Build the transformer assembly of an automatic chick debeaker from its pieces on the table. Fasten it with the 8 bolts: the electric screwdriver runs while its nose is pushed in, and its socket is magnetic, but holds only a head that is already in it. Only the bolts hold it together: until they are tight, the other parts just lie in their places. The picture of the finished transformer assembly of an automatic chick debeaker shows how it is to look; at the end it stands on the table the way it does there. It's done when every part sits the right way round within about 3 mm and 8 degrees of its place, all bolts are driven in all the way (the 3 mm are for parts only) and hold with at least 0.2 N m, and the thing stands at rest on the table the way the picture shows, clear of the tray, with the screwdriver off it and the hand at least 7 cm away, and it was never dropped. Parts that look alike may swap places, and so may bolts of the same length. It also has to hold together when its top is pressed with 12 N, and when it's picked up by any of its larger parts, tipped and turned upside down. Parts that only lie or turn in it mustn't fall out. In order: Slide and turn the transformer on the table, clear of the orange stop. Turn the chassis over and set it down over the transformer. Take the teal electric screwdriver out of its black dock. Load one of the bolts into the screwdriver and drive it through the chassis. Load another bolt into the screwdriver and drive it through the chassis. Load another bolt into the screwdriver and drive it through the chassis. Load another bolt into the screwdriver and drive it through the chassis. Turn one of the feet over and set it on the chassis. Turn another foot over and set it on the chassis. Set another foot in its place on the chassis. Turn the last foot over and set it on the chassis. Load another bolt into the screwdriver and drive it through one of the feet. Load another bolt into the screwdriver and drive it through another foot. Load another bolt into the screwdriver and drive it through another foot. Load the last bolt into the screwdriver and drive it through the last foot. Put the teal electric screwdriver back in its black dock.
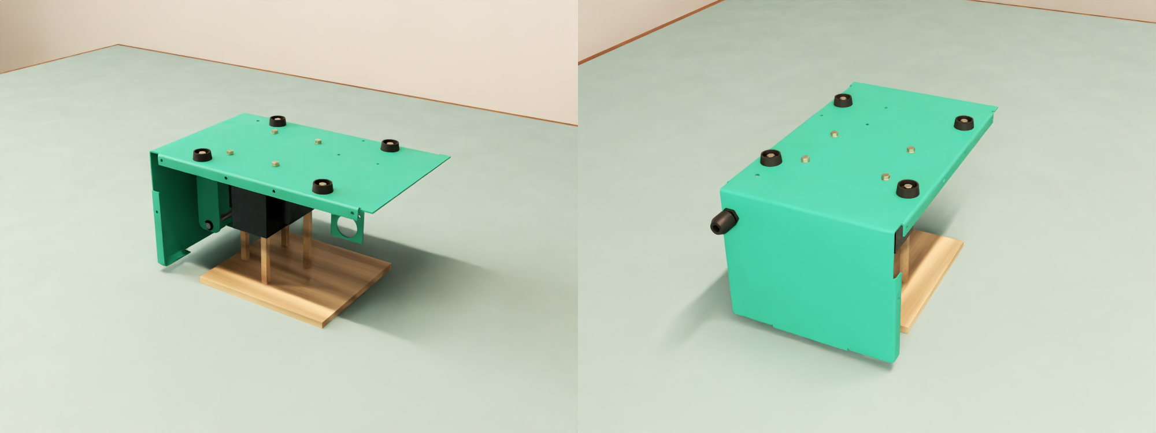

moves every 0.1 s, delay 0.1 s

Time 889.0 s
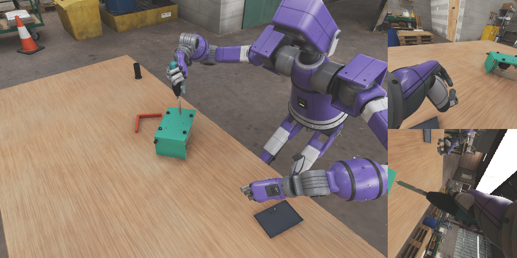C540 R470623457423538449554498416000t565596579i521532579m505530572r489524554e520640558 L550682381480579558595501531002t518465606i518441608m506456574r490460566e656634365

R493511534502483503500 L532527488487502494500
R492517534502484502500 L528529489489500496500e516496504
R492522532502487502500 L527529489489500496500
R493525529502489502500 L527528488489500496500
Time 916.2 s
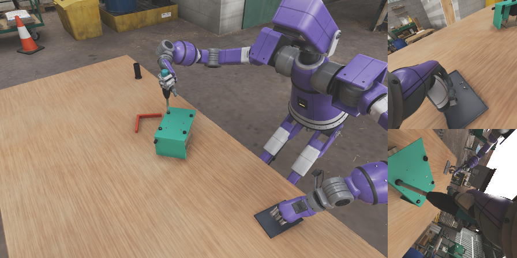C540 R462643479446535424583507444000t564596578i521532578m505529572r489524553e525647562 L576705370493596527596499528002t518465606i518441608m506456574r490460566e671632369

hold
hold
hold
hold
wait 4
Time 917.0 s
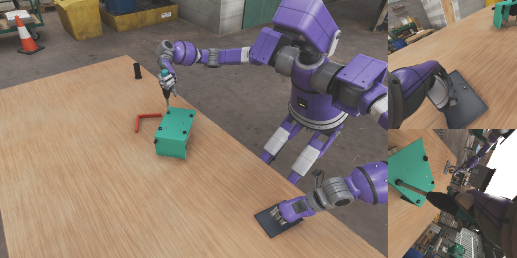C540 R462643479446535424583507444000t564596578i521532578m505529572r489524553e525647562 L576705370493596527596499528002t518465606i518441608m506456574r490460566e671632369

hold
hold
hold
hold
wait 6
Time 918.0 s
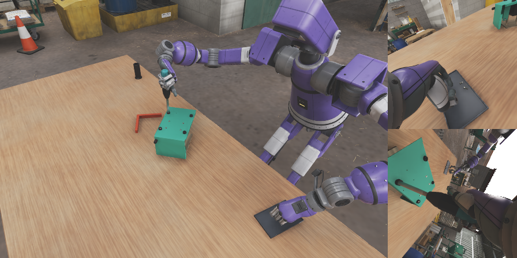C540 R462643479446535424583507444000t564596578i521532578m505529572r489524553e525647562 L576705370493596527596499528002t518465606i518441608m506456574r490460566e671632369

hold
hold
hold
hold
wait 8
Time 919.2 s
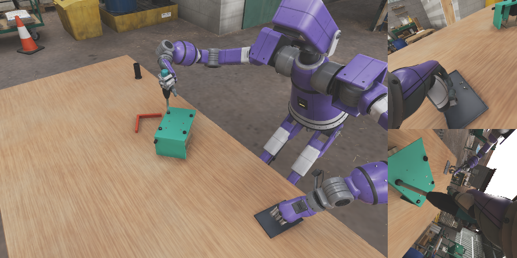C540 R462643479446535424583507444000t564596578i521532578m505529572r489524553e525647562 L576705370493596527596499528002t518465606i518441608m506456574r490460566e671632369

hold
hold
hold
hold
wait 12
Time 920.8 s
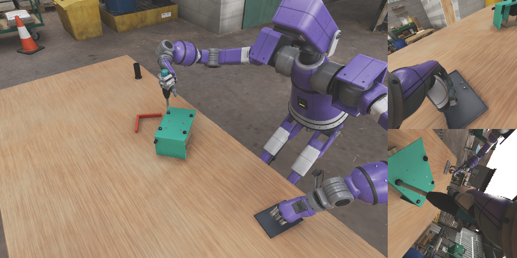C540 R462643479446535424583507444000t564596578i521532578m505529572r489524553e525647562 L576705370493596527596499528002t518465606i518441608m506456574r490460566e671632369

hold
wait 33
L499501504498501500500t500496500i501504500
L495502515493506500500i501505500
L492502524490510500500
